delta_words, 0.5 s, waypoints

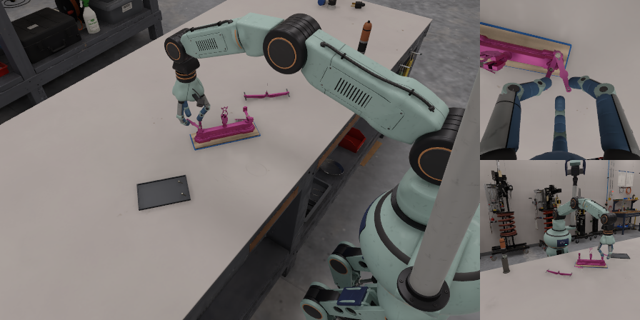R -161 750 901, 0 100 -1, -100 0 0, 32, tips 0 -24 146, 21 12 147, -20 12 146. Base. Camera 836, 0 73 69, 100 1 0

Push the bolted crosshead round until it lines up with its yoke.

R away 1 close 4t500500500i496496498m499500500 B500500500
